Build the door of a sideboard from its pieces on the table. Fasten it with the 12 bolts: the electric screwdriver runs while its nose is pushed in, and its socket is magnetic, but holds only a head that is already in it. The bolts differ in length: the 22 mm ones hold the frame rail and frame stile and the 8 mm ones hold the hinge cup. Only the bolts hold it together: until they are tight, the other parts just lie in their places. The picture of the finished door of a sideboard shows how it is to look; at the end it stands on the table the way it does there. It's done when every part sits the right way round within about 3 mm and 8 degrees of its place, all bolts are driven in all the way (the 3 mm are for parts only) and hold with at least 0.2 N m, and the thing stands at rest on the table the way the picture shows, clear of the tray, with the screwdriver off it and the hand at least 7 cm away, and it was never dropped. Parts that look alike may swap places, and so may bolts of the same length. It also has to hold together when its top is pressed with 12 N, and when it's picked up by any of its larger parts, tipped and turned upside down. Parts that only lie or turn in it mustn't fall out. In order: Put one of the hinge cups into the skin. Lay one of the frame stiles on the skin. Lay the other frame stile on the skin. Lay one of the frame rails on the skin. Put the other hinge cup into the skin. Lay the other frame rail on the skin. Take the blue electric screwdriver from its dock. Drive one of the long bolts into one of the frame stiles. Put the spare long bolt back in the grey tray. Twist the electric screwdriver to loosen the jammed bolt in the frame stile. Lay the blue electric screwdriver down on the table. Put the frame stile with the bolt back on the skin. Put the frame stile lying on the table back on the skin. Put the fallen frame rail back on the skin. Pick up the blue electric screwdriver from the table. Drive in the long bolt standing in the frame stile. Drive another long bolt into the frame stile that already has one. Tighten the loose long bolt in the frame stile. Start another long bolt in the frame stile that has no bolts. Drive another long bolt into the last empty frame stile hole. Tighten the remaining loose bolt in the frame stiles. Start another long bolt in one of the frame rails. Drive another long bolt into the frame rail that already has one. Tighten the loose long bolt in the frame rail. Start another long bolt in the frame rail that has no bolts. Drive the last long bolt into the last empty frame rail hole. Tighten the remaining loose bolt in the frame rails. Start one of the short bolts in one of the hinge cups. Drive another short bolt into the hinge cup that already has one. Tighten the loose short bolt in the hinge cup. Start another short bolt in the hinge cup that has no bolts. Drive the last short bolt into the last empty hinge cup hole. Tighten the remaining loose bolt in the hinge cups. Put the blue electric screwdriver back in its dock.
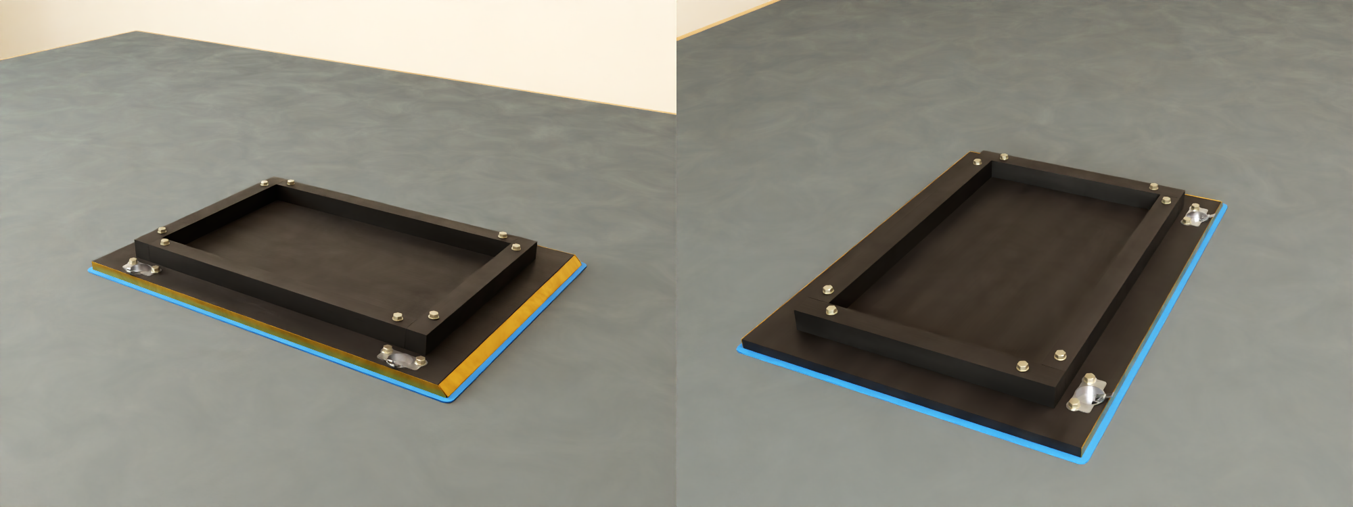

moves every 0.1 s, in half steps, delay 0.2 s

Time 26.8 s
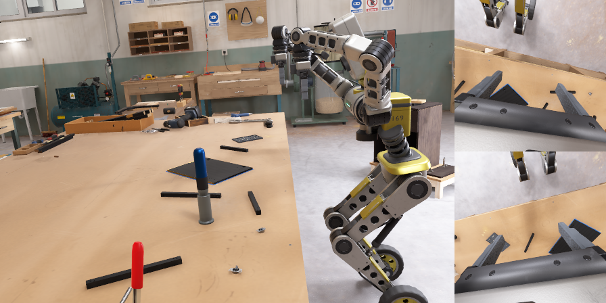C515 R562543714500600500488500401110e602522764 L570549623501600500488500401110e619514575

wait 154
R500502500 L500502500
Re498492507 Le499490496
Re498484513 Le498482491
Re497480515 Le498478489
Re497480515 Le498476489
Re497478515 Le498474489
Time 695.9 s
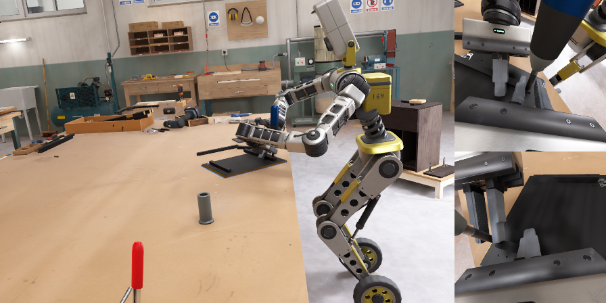C515 R529621678454558433417499556000e574572782 L544613673557558558571501430018e574588604

L498504501500486500500
L497502503499462498500
L495502504500446497500
L495502504502442499500
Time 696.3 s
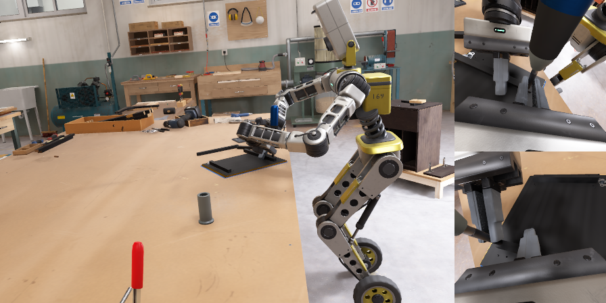C515 R529621678454558433417500556000e574572782 L544613673553560561574503433011e576588602

L494500505502442499500
L494500505502440499500
L491500505502440499500
L488500505502440499500
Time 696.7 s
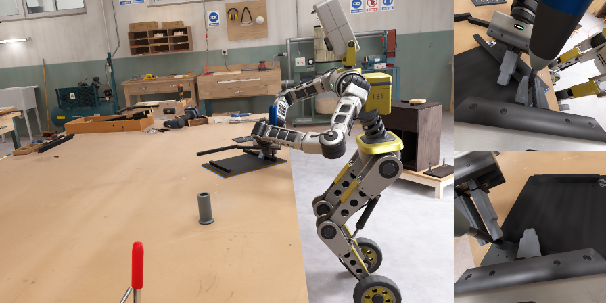C515 R529621678454558433417499556000e574572782 L543613673524560576595502468010e589587590

L488500505502440499500
L487500503503440500500
L486500502501440502500
L486498502501442502500e526498491
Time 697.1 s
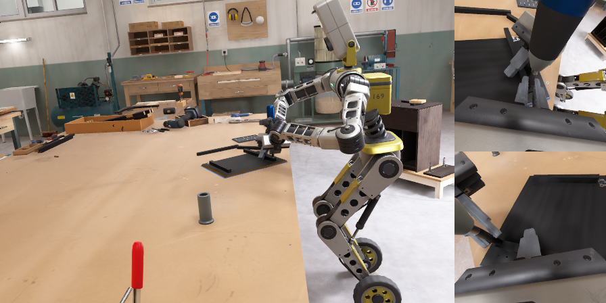C515 R529621678454558433417499556000e574572782 L543613673490561579599501512010e600580580

L486498502501444502500e535546512
L486498502503442500500
L484496500506452500500
L486496499506476500500
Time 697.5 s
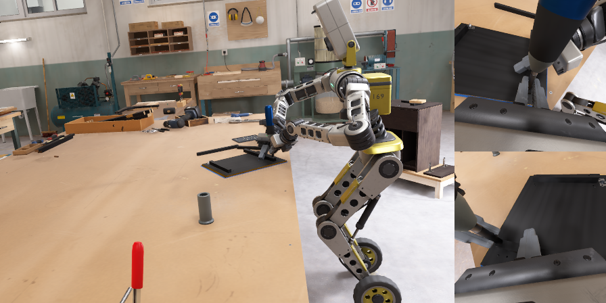C515 R529621678454558433417500556000e574572782 L542613673461561569588502547010e607580578

hold
hold
hold
hold
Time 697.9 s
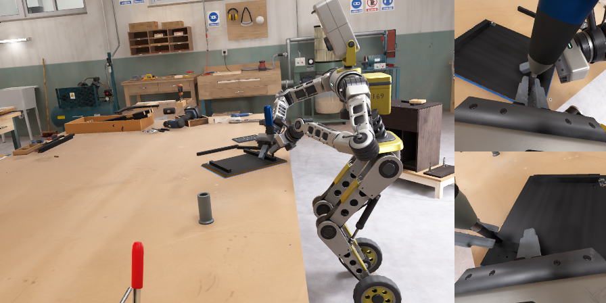C515 R529621678454558433417500556000e574572782 L542612673445560558573502568010e612589582

L489500499
hold
hold
L489500499500498500500
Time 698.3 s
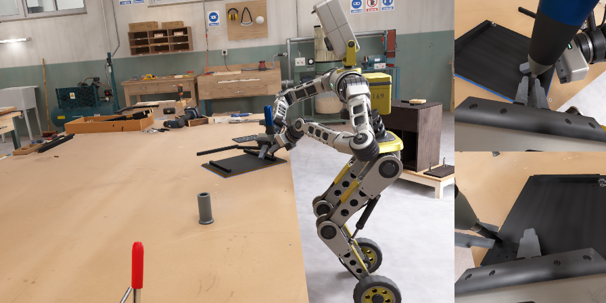C515 R529621678454558433417499556000e574572782 L542612673444560558573502568010e612589582

hold
L489502499502500499516
hold
hold
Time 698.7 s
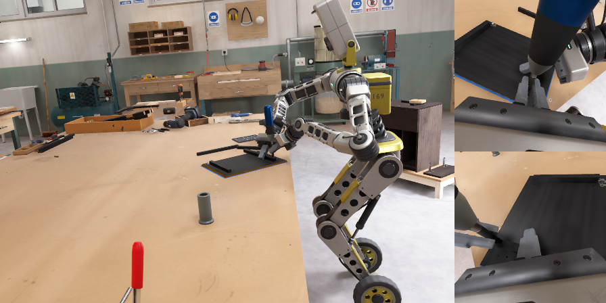C515 R529621678454558433417500556000e574572782 L542612673444560557573502568010e612589582

hold
hold
L498504501500514500500
L501506502500536497500
